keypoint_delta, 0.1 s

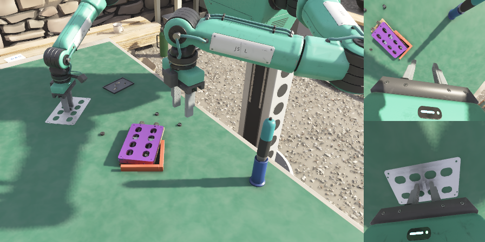R -442 751 1110, 0 100 0, -13 0 -99, 26. L 3 485 717, 0 100 1, 58 1 -82, 44. Base. Camera 1527, 0 59 80, 100 0 0

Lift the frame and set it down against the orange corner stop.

R499497500 L500500500 B500500500
